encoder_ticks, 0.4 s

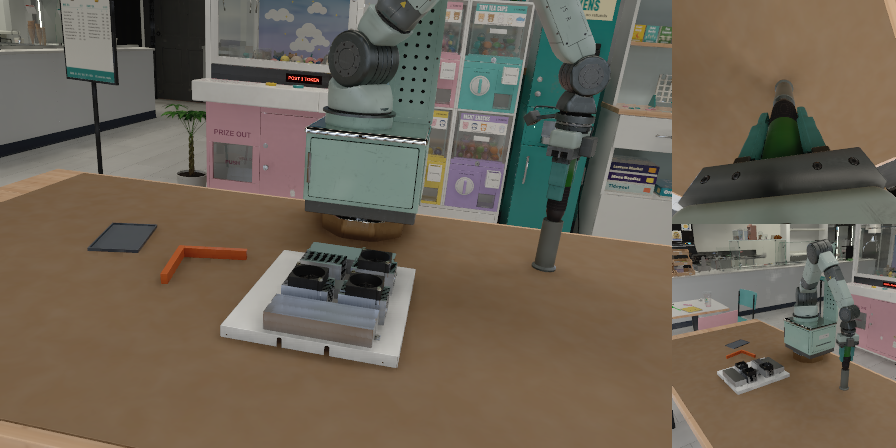R joints -60 38 20 114 -24 31 36, 104 396 164, 0 0 -100, -88 48 0, 37. Camera 1210 152 428, -93 -17 -33, -20 98 7
1361,2483,2280,3349,1769,2406,2461,37

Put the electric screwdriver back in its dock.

1361,2483,2279,3348,1769,2406,2461,58
